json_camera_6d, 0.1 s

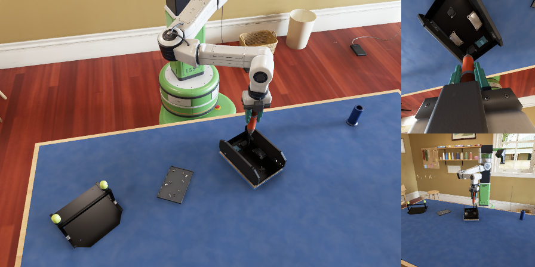R 197 -58 1218, 0 66 75, -99 8 -7, 30. Base. Camera 1819, 0 -66 -75
{"arm": {"position": [0.197, -0.058, 1.218], "rotation": [0.106, 0.751, -0.652, -0.994, 0.077, -0.073], "gripper": 0.030}, "base": [0.000, 0.000, 0.000]}

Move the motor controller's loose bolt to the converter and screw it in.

{"arm": {"position": [0.198, -0.057, 1.219], "rotation": [0.106, 0.751, -0.652, -0.994, 0.077, -0.072], "gripper": 0.000}, "base": [0.000, 0.000, 0.000]}
